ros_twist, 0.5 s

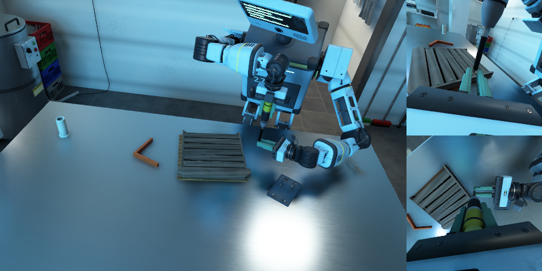R 452 29 267, -1 0 -100, 0 100 0, 32. L 453 38 114, -20 -97 -15, -98 20 0, 13. Base. Camera 1493 109 937, -74 -24 -63, -36 93 7

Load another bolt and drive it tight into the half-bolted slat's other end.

right_twist: {linear: {x: 0.000, y: 0.000, z: 0.020}, angular: {x: 0.00, y: 0.00, z: 0.00}}
right_gripper: {position: 0.015}
left_twist: {linear: {x: 0.000, y: 0.000, z: 0.000}, angular: {x: 0.00, y: 0.00, z: 0.00}}
left_gripper: {position: 0.011}
cmd_vel: {linear: {x: 0.000, y: 0.000}, angular: {z: 0.000}}
